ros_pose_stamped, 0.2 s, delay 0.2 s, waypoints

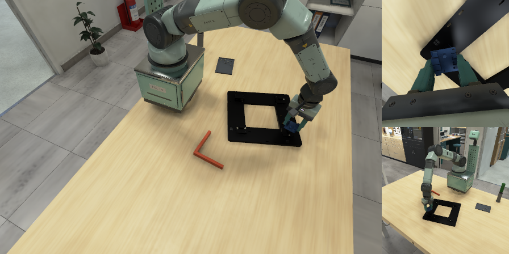R 545 -16 92, 0 0 -100, -97 26 0, 45. Camera 394 -654 743, -26 55 -79, 91 42 -1
pose: {position: {x: 0.5455, y: -0.0165, z: 0.0924}, orientation: {x: 0.609, y: -0.793, z: 0.000, w: 0.002}}
gripper: {position: 0.0452}

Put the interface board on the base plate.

pose: {position: {x: 0.5344, y: 0.0526, z: 0.0706}, orientation: {x: 0.771, y: -0.637, z: 0.001, w: 0.002}}
gripper: {position: 0.0373}
